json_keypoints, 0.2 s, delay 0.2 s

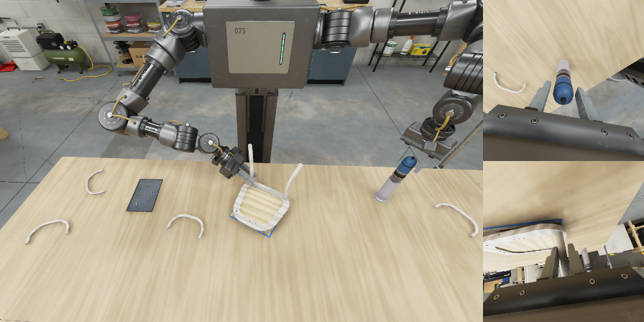R 398 -13 62, 20 76 -62, -97 26 0, 18. L 427 475 193, 0 0 -100, -77 -63 0, 48. Base. Camera 910 -15 713, -67 -5 -74, -5 100 -2
{"right": {"points": [373.0, -104.5, 135.7, 415.8, -18.2, 61.6, 379.2, -8.4, 61.7]}, "left": {"points": [427.1, 474.9, 313.1, 400.4, 453.3, 193.2, 453.0, 496.4, 193.0]}, "base": [0.0, 0.0, 0.000]}

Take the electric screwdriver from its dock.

{"right": {"points": [372.3, -110.4, 139.2, 424.3, -26.5, 65.3, 370.0, -11.7, 65.4]}, "left": {"points": [428.3, 474.6, 276.3, 402.3, 453.0, 156.4, 454.4, 495.9, 156.3]}}
